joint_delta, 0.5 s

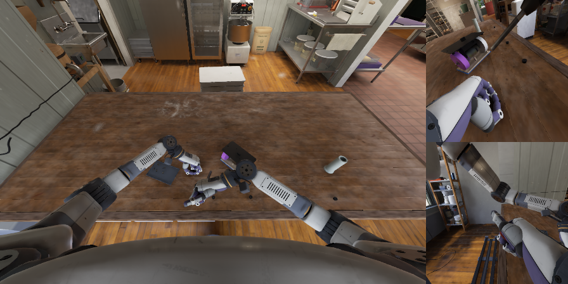R joints 17 29 -51 114 91 -64 -19, 247 55 153, -63 38 -68, 25 93 28, 0, tips 66 95 80, 22 46 79, 5 37 68, -11 36 66, -29 46 73. L joints 35 28 -54 71 88 -73 -56, 454 103 -5, -35 -3 -94, -9 100 1, 0, tips 18 -41 105, 19 -53 107, 7 -45 63, -10 -43 56, -22 -42 51. Torso joints 754. Base. Head 0 52. Camera 124 0 698, 61 0 -79, 0 -100 0

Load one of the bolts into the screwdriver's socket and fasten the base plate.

R530424390370433446271500t498501500i500500497m500500497r500501499l500500499 L499499500496500501498500t501485490i503513491m500500500r500500500l500500500 B500500500 E500500
